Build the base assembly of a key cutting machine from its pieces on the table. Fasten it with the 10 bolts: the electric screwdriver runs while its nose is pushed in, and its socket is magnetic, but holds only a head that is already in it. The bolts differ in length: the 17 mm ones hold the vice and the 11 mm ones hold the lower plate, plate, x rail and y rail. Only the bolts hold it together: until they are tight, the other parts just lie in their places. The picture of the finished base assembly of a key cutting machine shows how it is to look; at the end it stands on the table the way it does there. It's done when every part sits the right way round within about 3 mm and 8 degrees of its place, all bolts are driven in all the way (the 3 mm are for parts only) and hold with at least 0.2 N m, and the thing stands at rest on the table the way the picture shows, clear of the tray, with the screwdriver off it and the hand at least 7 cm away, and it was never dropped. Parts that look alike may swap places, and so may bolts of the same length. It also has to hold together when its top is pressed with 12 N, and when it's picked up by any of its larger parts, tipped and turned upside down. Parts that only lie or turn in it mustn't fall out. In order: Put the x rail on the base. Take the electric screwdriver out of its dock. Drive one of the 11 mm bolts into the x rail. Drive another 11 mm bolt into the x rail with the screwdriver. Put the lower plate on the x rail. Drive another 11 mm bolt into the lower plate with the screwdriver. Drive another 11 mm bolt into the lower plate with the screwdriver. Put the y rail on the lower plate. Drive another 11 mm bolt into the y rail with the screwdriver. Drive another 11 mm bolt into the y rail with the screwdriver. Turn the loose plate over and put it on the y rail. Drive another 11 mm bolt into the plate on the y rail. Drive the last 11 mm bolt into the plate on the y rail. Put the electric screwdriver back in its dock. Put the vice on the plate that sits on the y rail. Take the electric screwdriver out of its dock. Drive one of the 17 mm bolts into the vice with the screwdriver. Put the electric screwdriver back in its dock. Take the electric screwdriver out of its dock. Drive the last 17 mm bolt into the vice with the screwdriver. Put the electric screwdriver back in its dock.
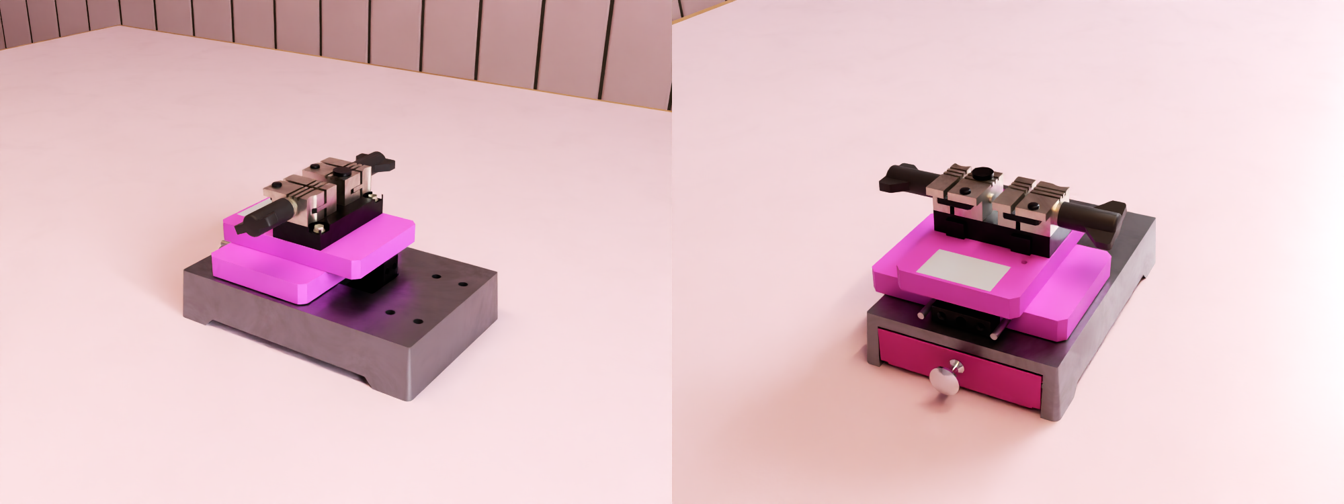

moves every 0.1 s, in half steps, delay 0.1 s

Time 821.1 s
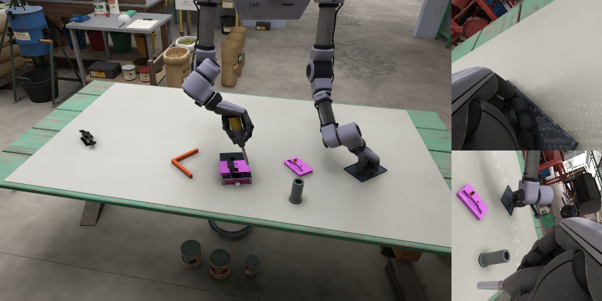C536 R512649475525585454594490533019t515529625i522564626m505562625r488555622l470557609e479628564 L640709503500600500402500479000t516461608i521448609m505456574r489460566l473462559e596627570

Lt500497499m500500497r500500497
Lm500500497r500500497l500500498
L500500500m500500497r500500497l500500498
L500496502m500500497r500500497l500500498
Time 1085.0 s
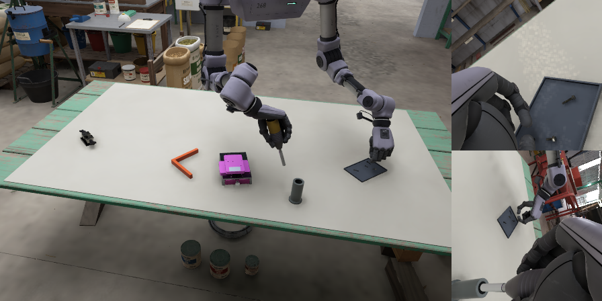C536 R543649472533587463583491554024t514525624i522564625m505564625r488559622l469559609e489628549 L649699514500600500511500599001t515466609i522442609m505456574r489460566l473462560e614626603

L492530502500506500500
L492530502500506498500
L494528501500504498500
L496522499500504500500
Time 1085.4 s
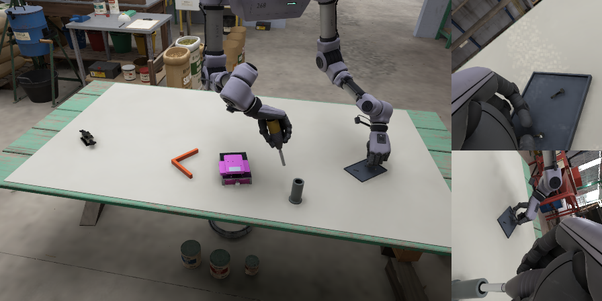C536 R543649472533587463583491554024t514525624i522564625m505564625r488559622l469559609e489628549 L647705514500600500515500599001t515466609i522442609m505456574r489460566l473462560e613626601

L498516499
L500510500
L500508500
hold
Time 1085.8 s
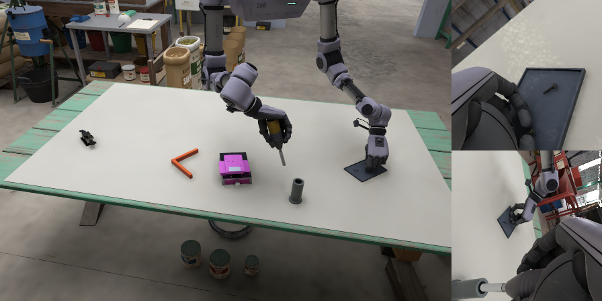C536 R543649472533587463583491554024t514525624i522564625m505564625r488559622l469559609e489628549 L647708514500600500516500599001t515466609i522442609m505456574r489460566l473462560e613626599

hold
hold
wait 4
L500502500
Lt500497500i500502501
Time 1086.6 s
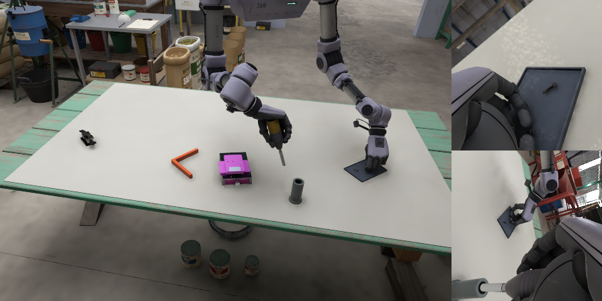C536 R543649472533587463583491554024t514525624i522564625m505564625r488559622l469559609e489628549 L647708514500600500516500599001t515465608i522442609m505456574r489460566l473462560e613626599

L500504500t501496499i500501499
Lt501494498i500503498m500500497r500500498l500500497
Li500503498r500500497
Lm500500497
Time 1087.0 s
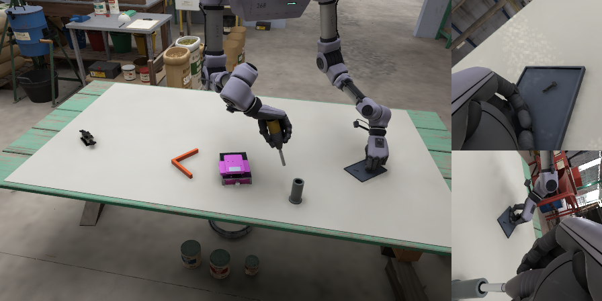C536 R543649472533587463583491554024t514525624i522564625m505564625r488559622l469559609e489628549 L647709514500600500516500599000t516461607i522445608m505456573r489459565l473462558e613626599

Lm500500497r500500497l500500498
L500502500t500499500m500500497r500500497l500500498
Li500501500m500500497l500500498
L500504500m500500497r500499497l500500498
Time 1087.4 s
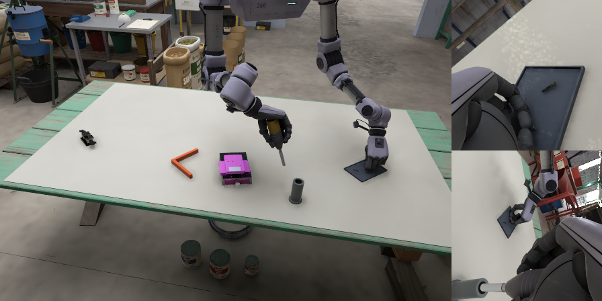C536 R543649472533587463583491554024t514525624i522564625m505564625r488559622l469559609e489628549 L647709514500600500516500599000t516459606i522446607m505456569r489459561l473462555e613626598

Lm500500497l500499498
Lm500499498
L500502500t500500501i500500501
hold
Lm500500501r500500501l500500501
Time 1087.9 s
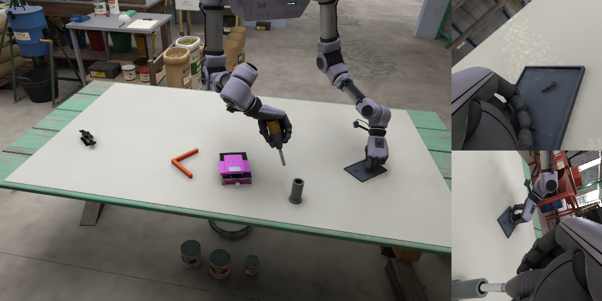C536 R543650472533587463583491554024t514525624i522564625m505564625r488559622l469559609e489628549 L647709514500600500516500599000t516459607i522446608m505456566r488458558l473461553e613626598

Lt500499500i500501500
Lt500498500
Lm500500499r500500499l500499499
hold
Lr500499499
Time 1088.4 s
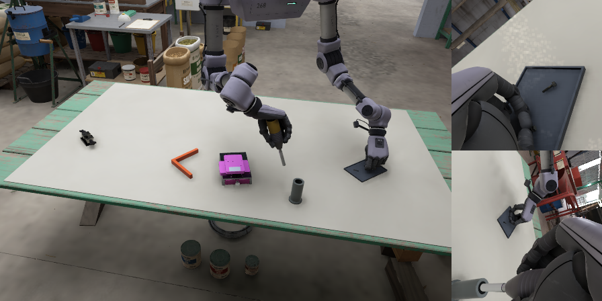C536 R543649472533587463583491554024t514525624i522564625m505564625r488559622l469559609e489628549 L647709514500600500516500599000t516459607i521446608m505456566r488458558l472460553e613626598

Li500502499m500500499r500499499l500500499
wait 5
L500502500
L500500500
L500494500
L500484500t500498499
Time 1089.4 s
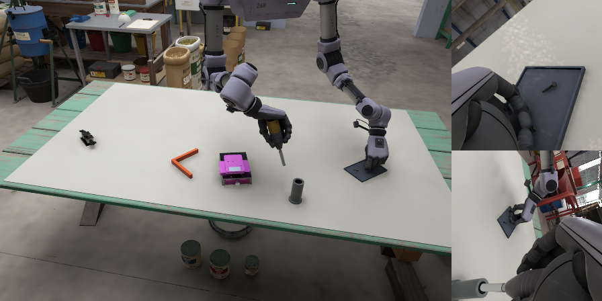C536 R543649472533587463583491554024t514525624i522564625m505564625r488559622l469559609e489628549 L647709514500600500516500599000t516459607i521446608m505456565r488458557l472461552e613626599

L500472500t500497499
L500466500
L500468500
L500476498
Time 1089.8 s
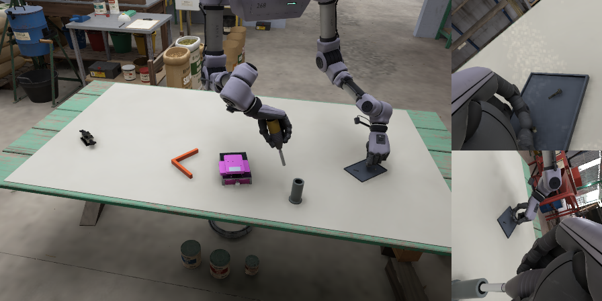C536 R543649472533587463583491554024t514525624i522564625m505564625r488559622l469559609e489628549 L647704514500600500516500599000t516459607i521446608m505456565r488458557l472461552e613626601

L500486498i500503499
L498496500500500502500
hold
L500500500
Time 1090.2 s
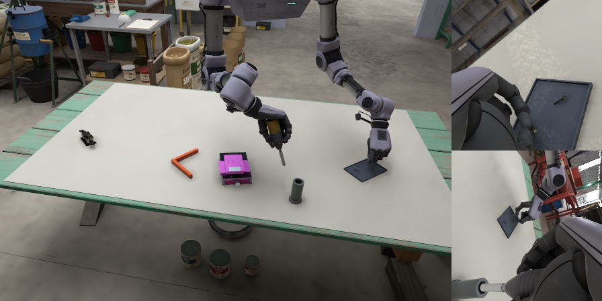C536 R543649472533587463583491554024t514525624i522564625m505564625r488559622l469559609e489628549 L647700514500600500516500599000t516458607i521446609m505456565r488458557l472461552e613626603

hold
hold
Li500503498
hold
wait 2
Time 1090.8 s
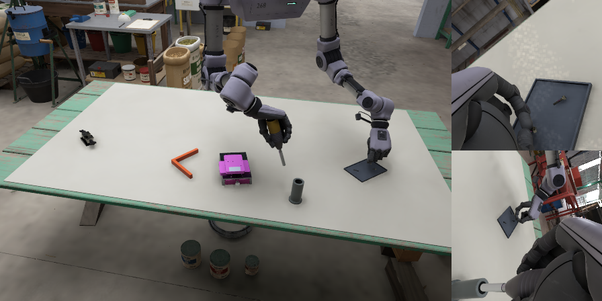C536 R543649472533587463583491554024t514525624i522564625m505564625r488559622l469559609e489628549 L647700514500600500516500599000t516458607i521447609m505456565r488458557l472461552e614626603

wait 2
Lt501497499
Ri499480492
Ri499480492
Ri499480492
Ri499480492
Ri499480492
Ri499480492
Ri499480492
Ri499480492
Ri499480492
Ri499480492
Ri499480492
Ri499480492
Ri499480492
Ri499480492
Ri499480492 Li500504498
Ri499480492
Ri499480492
Ri499480492
Ri499480492
Ri499480492
Ri499480492
Ri499480492m499485494
Ri499480492m499485494
Ri499480492
Ri499480492m499485493
Ri499480492m499485493
Ri499480492m499485493 Lt502497499
Ri499480492m499485493
Ri499480492m499485493
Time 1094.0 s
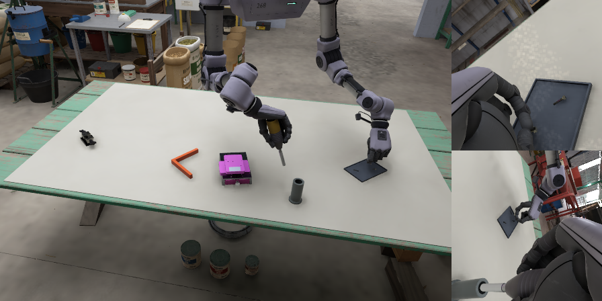C536 R543649472533587463583491554024t515525624i522564625m505564625r488559622l469559609e489628549 L647700514500600500516500599000t516458608i521447609m505456565r488458557l472461552e614626603

Ri499480492m499485493
Ri499480492m499485493
Ri499480492m499485493
Ri499480492
Ri499480492
Ri499480492
R502500500498500499500i499480492 L499498496
R512504497497500495500i499480492 L493496489497498505500
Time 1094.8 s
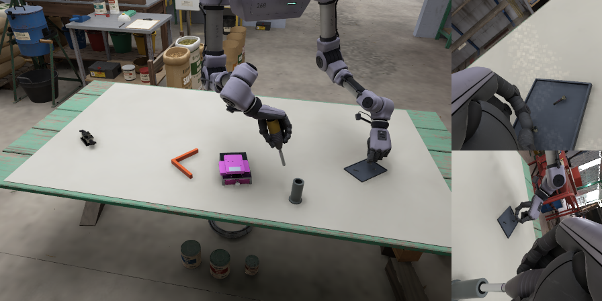C536 R543649472533587463583491554024t515525624i522564625m505564625r488559622l469559609e489628549 L647700514500600500516500599000t516459608i521447609m505456565r488458557l472461552e614626603

R529510493497498486500i499480492 L486494475494496510500
R553520488494498473500i499480492 L476488458491494514500
R570528482489498463500i499480492 L466482442488490521500
R581534479488498458500 L458476436485488526500
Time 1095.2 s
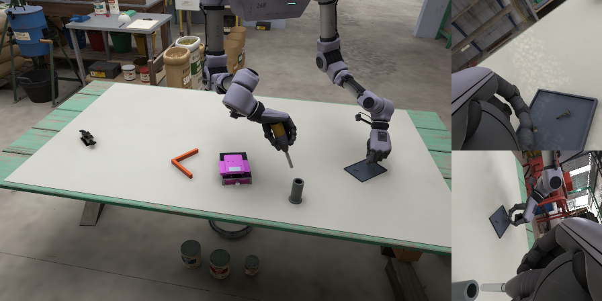C536 R550652471543581461581484556024t515525624i522564625m505564625r488559622l469559609e491628550 L643699509493600496514505599000t516459608i521447609m505456565r488458557l472461552e613626600

R585534478489498453500 L455474430485488526500
R589538477489498453500 L454478426486490528500
R581536477489498460500 L454482424486490530500
R571534479491498469500 L454488426486488530500
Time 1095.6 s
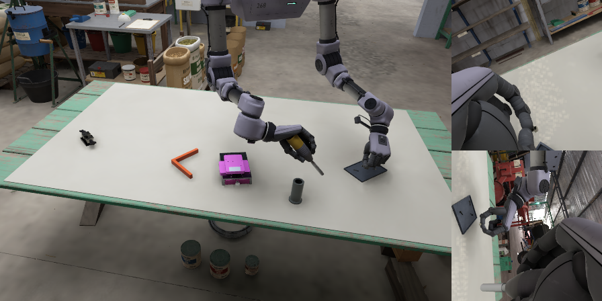C536 R569659466567560456572463559024t515525624i522564625m505564625r488559622l469559609e496627546 L633694494475596485503516599000t516459608i521447609m505456565r488458557l472461552e610627591

R556528483495500479500 L450492427486488530500
R542522486497500488500 L447490424487488532500
R528514487 L451486423487490532500i500504497
R516506490t504539484 L454486424488490529500t500498499
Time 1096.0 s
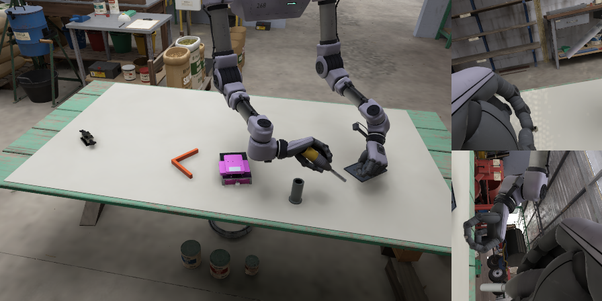C536 R582665462577545454564454561024t515525624i522564625m505564625r488559622l469559609e503624537 L621691477455585473489525596000t517459608i521447609m505456565r488458557l472461552e608625579

R511504493 L454486426488490529500
L458486434490492529500
L467486446493492524500
L477490462495494515500
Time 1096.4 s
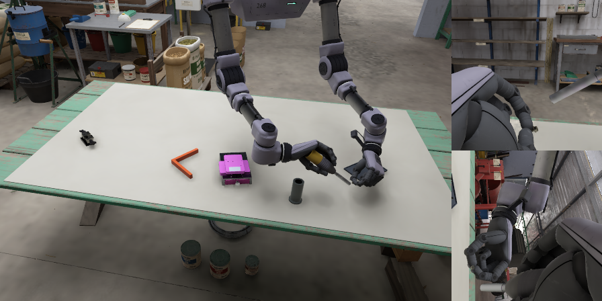C536 R585667460577545454564454562024t515525624i522564625m505564625r488559622l469559609e505623534 L611688461440571463477529593000t516459608i521447609m505456565r488458557l472461552e608621566

L485496479496496509500
L494500491
hold
hold
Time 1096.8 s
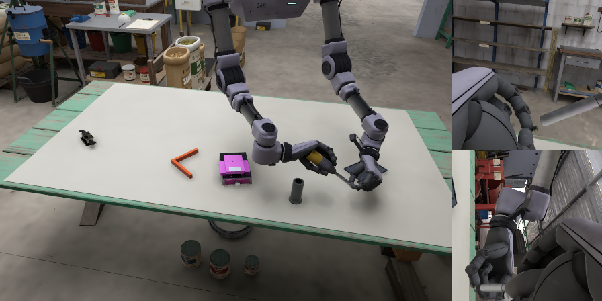C536 R585667461577545454564454562024t515525624i522564625m505564625r488559622l469559609e505623534 L607686455436565459472530591000t516459608i521447609m505456565r488458557l472461552e609619560

hold
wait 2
B498497503
B492489515
B483476531
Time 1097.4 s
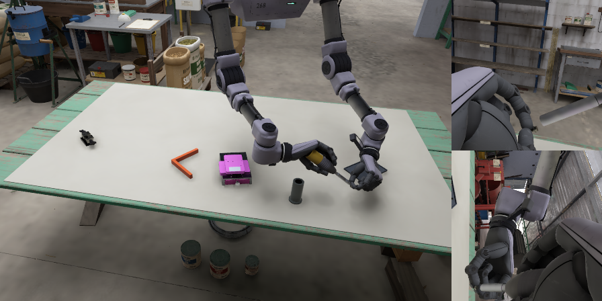C536 R585666461577545455563454562024t515525624i522564625m505564625r488559622l469559609e504623534 L608686456436565458471530591000t516459608i521447609m505456565r488458557l472461552e608619560

B475465546
B469457555
B469456556
B472459552
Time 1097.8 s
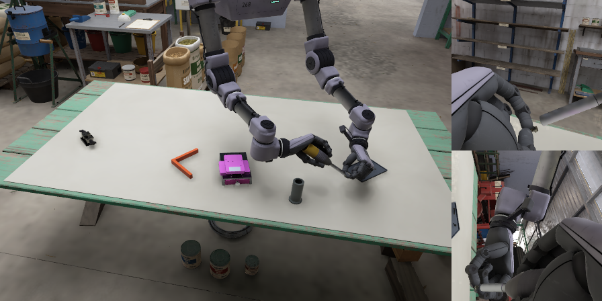C536 R584667474583545466554454570024t515525624i522564625m505564625r488559622l469559609e495623534 L607686472442565450459530586000t516459608i521447609m505456565r488458557l472461552e595619573

B477468542
B486481525
B494492511
B491493513
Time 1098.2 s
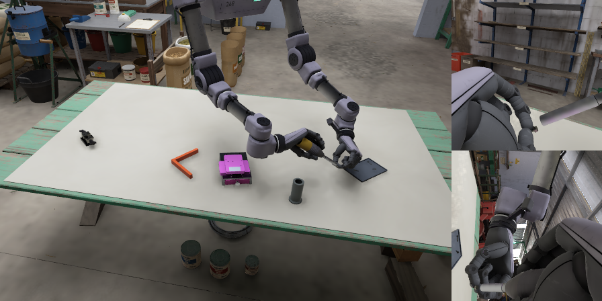C536 R581667483586545475546454576024t515525624i522564625m505564625r488559622l469559609e485623534 L604686484448565444449530581000t516459608i521447609m505456565r488458557l472461552e580619585

B480485527
B469475543
B461468553
B458465556
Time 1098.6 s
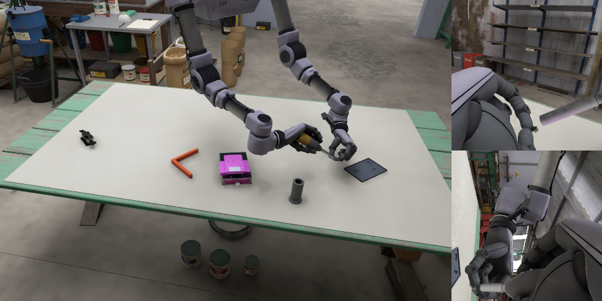C536 R580667494588545484539454580024t515525624i522564625m505564625r488559622l469559609e481623535 L603686497454565440442529576000t516459608i521447609m505456565r488458557l472461552e571619593

B461467553
B468473544
Rt503539484 B479483529
hold
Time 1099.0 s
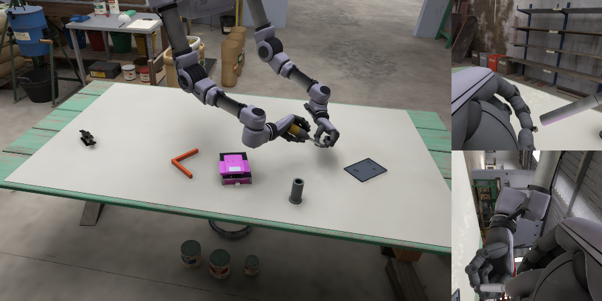C536 R573667511589545496527454584024t515525624i522564625m505564625r488559622l469559609e469623537 L595686517463565433432529567000t516459608i521447609m505456565r488458557l472461552e549619609

Ri499481493
Rt504539484i499481493
Ri499481493
hold
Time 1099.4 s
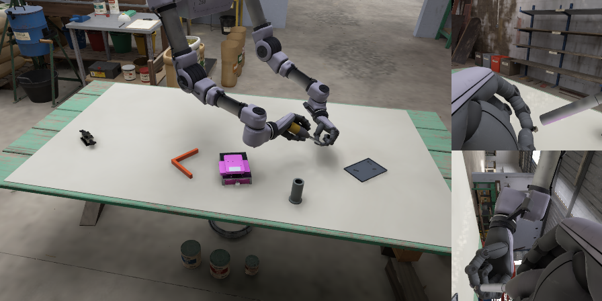C536 R574666511589545497526454585024t514525624i522564625m505564625r488559622l469559609e468623537 L596686518464565433431530566000t516459608i521447609m505456565r488458557l472461552e546619610

hold
hold
hold
hold
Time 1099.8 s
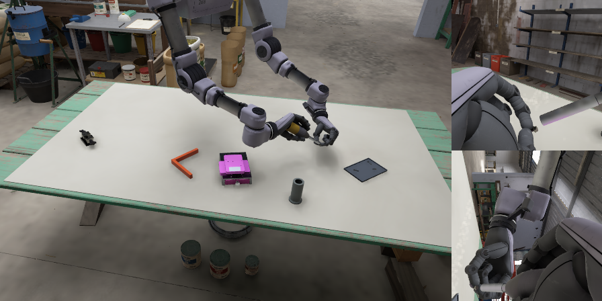C536 R574667512589545497526454585024t514525624i522564625m505564625r488559622l469559609e468623537 L596686518464565433431530566000t516459608i521447609m505456565r488458557l472461552e546619610

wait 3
Ri499481493
Ri499481493
Ri499481493
Ri499481493
Ri499481493
Ri499481493
Ri499481493
Ri499481493
Ri499481493
Ri499481493
Ri499481493
Ri499481493
Ri499481493
Ri499481493
Ri499481493
Ri499481493
Ri499481493
Ri499481493
Ri499481493
Ri499481493
Ri499481493
Ri499481493
Ri499481493
Ri499481493
Ri499481493
Ri499481493
Ri499481493
Ri499481493
Ri499481493
Ri499481493
Ri499481493
Ri499481493
Ri499481493
Ri499481493
Ri499481493
Ri499481493
Ri499481493
Ri499481493
Ri499481493
Ri499481493
Ri499481493
Ri499481493
Ri499481493
Ri499481493
Ri499481493 Lt500498500
Ri499481493
Ri499481493
Ri499481493
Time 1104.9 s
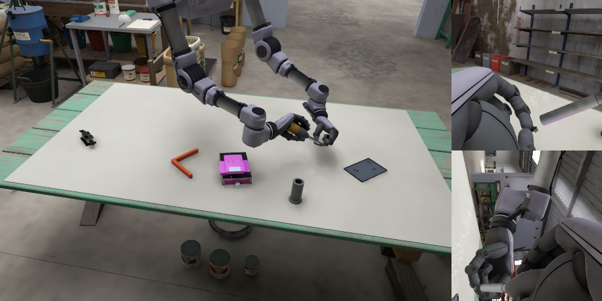C536 R573667512589545497526454585024t514525624i522564625m505564625r488559622l469559609e468623537 L596686518464565433431530566000t516459608i521447609m505456565r488458557l472461552e546619610

Ri499481493
Ri499481493 Lt501497499
Ri499481493 Lt500496498i500502500
Rt505539484i499481493
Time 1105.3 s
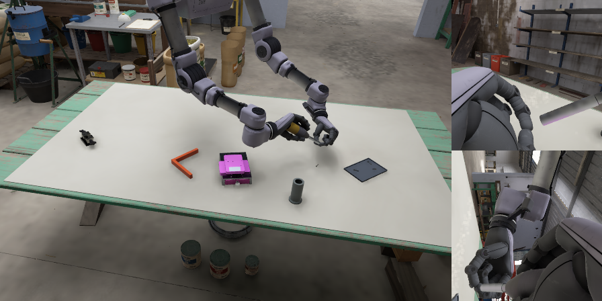C536 R573667512589545497526454585024t514525624i522564625m505564625r488559622l469559609e468623537 L596686518464565433431530566000t516459608i521448608m505456565r488458557l472461552e546619610

Ri499481493
Ri499481493 Li500503499
Rt504539484i499481493
Ri499481493
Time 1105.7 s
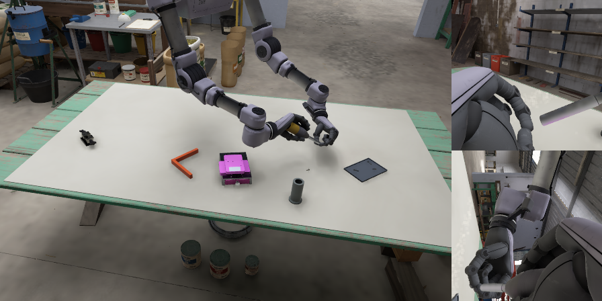C536 R573667512589545497526454585024t515525624i522564625m505564625r488559622l469559609e468623537 L596686518464565433431530566000t515457608i521449609m505456565r488458557l472461552e546619610

Ri499481493 Lt501497498
Ri499481493
Ri499481493
Ri499481493
Ri499481493
Ri499481493
Ri499481493
Ri499481493
Ri499481493
Ri499481493
Ri499481493
Rt503539484i499481493
Ri499481493
Ri499481493
Ri499481493
Rt504539484i499481493
Ri499481493
Ri499481493
Ri499481493
Ri499481493
Ri499481493
Ri499481493
Ri499481493
Ri499481493
Ri499481493
Ri499481493
Ri499481493
Ri499481493
Ri499481493
Ri499481493
Ri499481493
Ri499481493
Ri499481493
Ri499481493
Ri499481493
Ri499481493
Ri499481493
Ri499481493
Ri499481493
Ri499481493
Ri499481493
Ri499481493
Ri499481493
Ri499481493
Ri499481493
Ri499481493
Ri499481493
Ri499481493
Ri499481493
Ri499481493
Ri499481493
Ri499481493
Ri499481493
Ri499481493
Ri499481493
Ri499481493
Ri499481493
Ri499481493
Ri499481493
Ri499481493
Ri499481493
Ri499481493
Ri499481493
Ri499481493
Ri499481493
Ri499481493
Ri499481493
Ri499481493
Ri499481493
Ri499481493
Ri499481493
Ri499481493
Ri499481493
Ri499481493
Ri499481493
Ri499481493
Ri499481493
Ri499481493
Ri499481493
Ri499481493
Ri499481493
Ri499481493
Ri499481493
Ri499481493
Ri499481493
Ri499481493
Ri499481493
Ri499481493
Ri499481493
Ri499481493
Ri499481493
Ri499481493
Ri499481493
Ri499481493
Ri499481493
Ri499481493
Ri499481493
Ri499481493
Ri499481493
Ri499481493
Ri499481493
Ri499481493
Ri499481493
Ri499481493
Ri499481493
Ri499481493
Rt503539484i499481493
Ri499481493
Ri499481493
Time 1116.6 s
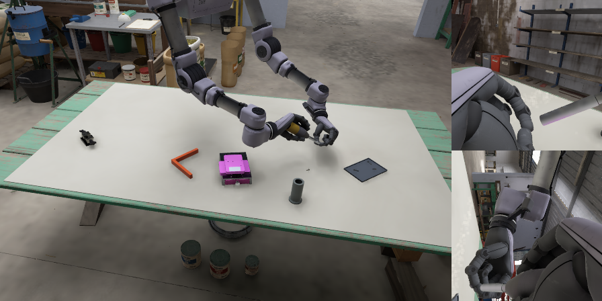C536 R573667512589545497526454585024t514525624i522564625m505564625r488559622l469559609e468623537 L596686518464565433431530566000t515457608i521449609m505456565r488458557l472461552e546619610

Ri499482493
Rt504539484
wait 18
Rt505539484
hold
hold
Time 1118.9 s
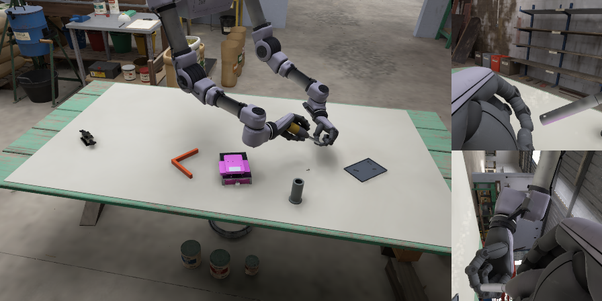C536 R573667512589545497526454585024t514525624i522564625m505564625r488559622l469559609e468623537 L596686518464565433431530566000t515457608i521449609m505456565r488458557l472461552e546619610

hold
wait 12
Rt503539483
hold
Rt503539484
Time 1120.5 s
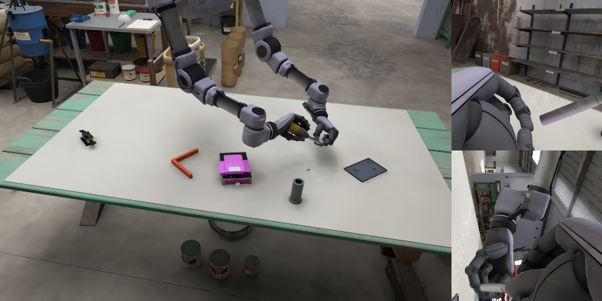C536 R573667512589545497526454585024t515525624i522564625m505564625r488559622l469559609e468623537 L596686518464565433431530566000t515457608i521449609m505456565r488458557l472461552e546619610

Rt504539484
hold
hold
hold
hold
hold
hold
hold
hold
hold
hold
hold
hold
hold
hold
hold
Ri499482494
Ri499482494
hold
hold
hold
hold
hold
hold
hold
hold
hold
hold
hold
hold
hold
hold
hold
hold
hold
hold
hold
hold
hold
hold
Ri499481493
Ri499481493
Ri499481493
Ri499482493
hold
hold
Ri499482493
Ri499482493
Ri499482493
Ri499482493
Ri499482493
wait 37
Ri499482494
Ri499482494
hold
Ri499482493 L500492500
Ri499482493 L502482500
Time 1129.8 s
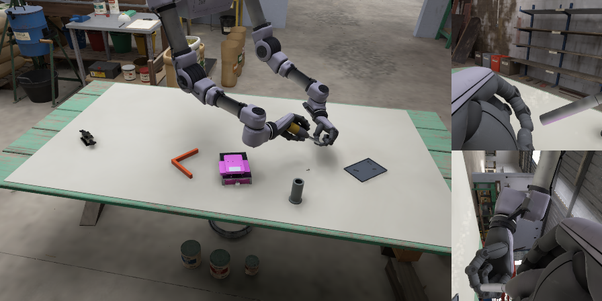C536 R573667512589545497526454585024t514525624i522564625m505564625r488559622l469559609e468623537 L596686518464565433431530566000t515457608i521449609m505456565r488458557l472461552e546619610

Ri499482493 L500470500
Ri499482493 L501456498
Ri499482493 L500456498
L500464500
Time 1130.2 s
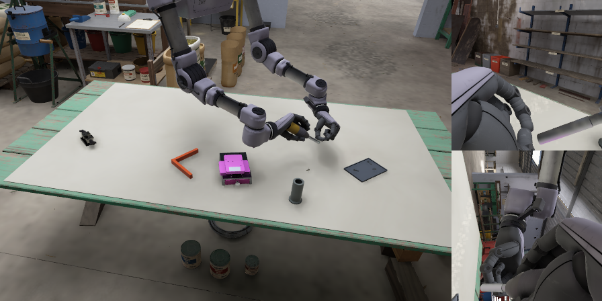C536 R573667512589545497526454585024t514525624i522564625m505564625r488559622l469559609e468623537 L596679518464565433431530566000t515457608i521449609m505456565r488458557l472461552e542621613

L500478502
hold
hold
hold
hold
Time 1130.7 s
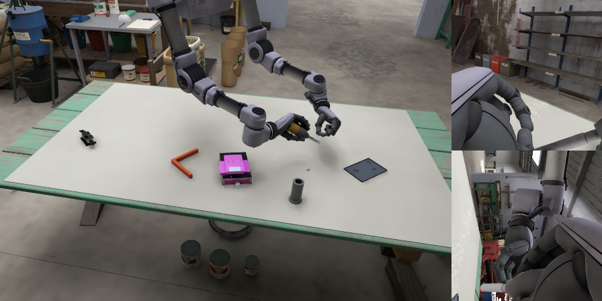C536 R573667512589545497526454585024t514525624i522564625m505564625r488559622l469559609e468623537 L596675518464565433431530566000t515457608i521449609m505456565r488458557l472461552e539622614

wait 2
B501501494
B504503481
B507506465
B510508450
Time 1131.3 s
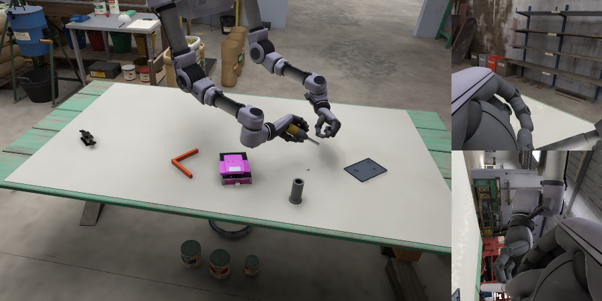C536 R571667508589545494529454584024t514525624i522564625m505564625r488559622l469559609e467623537 L594675514461565435434530569000t515457608i521449609m505456565r488458557l472461552e540622612

B512509440
B513510432
B513510432
L500500500 B513510435
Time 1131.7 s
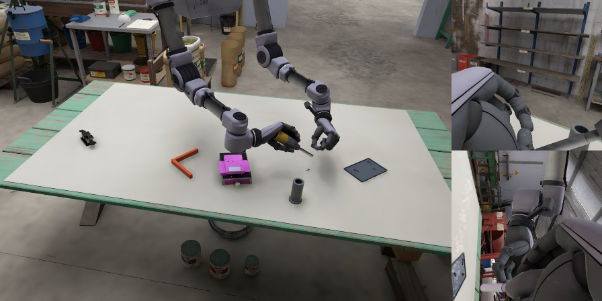C536 R559666491586545478544454577024t514525624i522564625m505564625r488559622l469559609e463623539 L583675492450565443447530580000t515457608i521449609m505456565r488458557l472461552e547622600

B511509445
B509507456
B506504471
B502502487
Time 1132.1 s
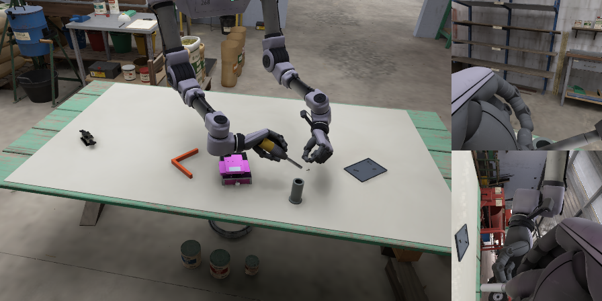C536 R547666478582545464555454569024t514525624i522564625m505564625r488559622l469559609e458623540 L570675475441565451460530587000t515457608i521449609m505456565r488458557l472461552e552622586

B501502489
B502505478
B505509460
B507512445
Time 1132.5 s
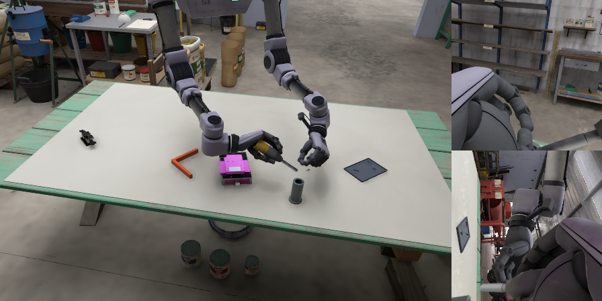C536 R542667475580545460559454566024t514525624i522564625m505564625r488559622l469559609e457623542 L565675471439565455465530589000t515457608i521449609m505456565r488458557l472461552e553622583

B508514437
B509515431
B509515432
B508513439
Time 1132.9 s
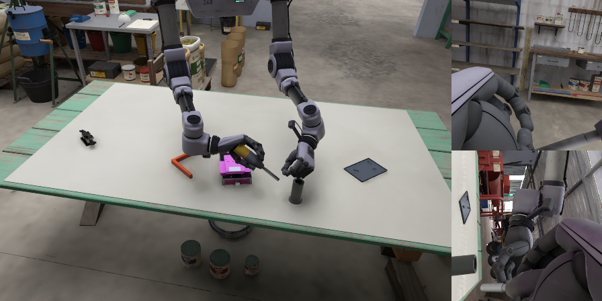C536 R524667465570545445571454553024t514525624i522564625m505564625r488559622l469559609e454623547 L546675457431565467483530594000t515457608i521449609m505456565r488458557l472461552e556622570

B507511449
B505508461
B502505479
hold
